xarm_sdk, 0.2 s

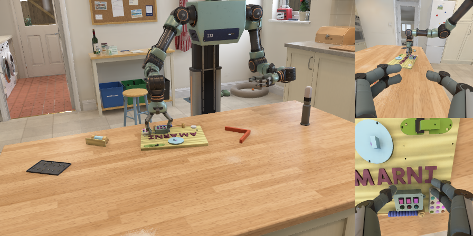R 461 -504 46, 1 -1 -100, -23 -97 1, 71, tips 0 -45 145, 12 43 147, -12 43 147. L 405 49 207, 0 -100 -9, -100 0 0, 44, tips 0 31 130, 12 -30 131, -12 -30 131. Base. Camera 1844 -870 617, -89 30 -34, 33 94 -4
right.set_servo_cartesian([460.9, -503.8, 45.6, 179.6, -0.4, -13.1])
right.set_gripper_position(477)
right.move_thumb(0.0, -44.6, 145.3)
right.move_index(11.5, 43.3, 146.8)
right.move_middle(-11.5, 43.2, 147.0)
left.set_servo_cartesian([404.7, 49.0, 207.0, -179.9, -85.1, -89.9])
left.set_gripper_position(300)
left.move_thumb(0.0, 31.2, 129.6)
left.move_index(11.5, -30.3, 130.6)
left.move_middle(-11.5, -30.4, 130.8)
base.move(0.0, 0.0, 0.0)

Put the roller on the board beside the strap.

right.set_servo_cartesian([457.3, -522.2, 46.3, 179.6, -0.6, -13.1])
right.set_gripper_position(480)
right.move_thumb(0.0, -44.9, 145.3)
right.move_index(11.5, 43.0, 146.8)
right.move_middle(-11.5, 43.4, 147.0)
left.set_servo_cartesian([404.1, 48.7, 207.2, -179.5, -85.1, -90.2])
left.set_gripper_position(302)
left.move_thumb(0.0, 30.9, 129.6)
left.move_index(11.5, -30.4, 130.6)
left.move_middle(-11.5, -30.5, 130.7)
base.move(0.0, 0.1, 0.0)
